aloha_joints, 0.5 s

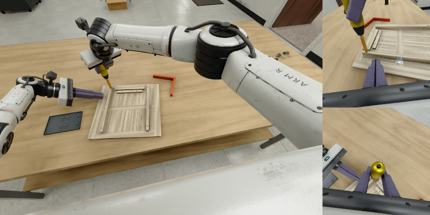R joints 87 -9 -95 48 -110 52 -146, 668 143 155, 53 31 -79, 50 -86 0, 32. L joints 61 19 -32 14 -86 82 -105, 627 195 28, 14 -81 -57, -99 -17 0, 2. Torso joints 342. Base. Head -12 55. Camera 139 -15 541, 56 -12 -82, -21 -98 0
[1.059, 0.333, -0.554, 0.243, -1.495, 1.430, -1.838, 0.01, 1.512, -0.150, -1.653, 0.836, -1.915, 0.909, -2.543, 0.25, 0.342, 0.000, 0.000, 0.000, -0.210, 0.959]

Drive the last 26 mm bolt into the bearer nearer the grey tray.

[1.074, 0.315, -0.482, 0.200, -1.574, 1.440, -1.856, 0.00, 1.530, -0.163, -1.708, 0.818, -1.861, 0.889, -2.538, 0.00, 0.341, 0.000, 0.000, 0.000, -0.209, 0.959]
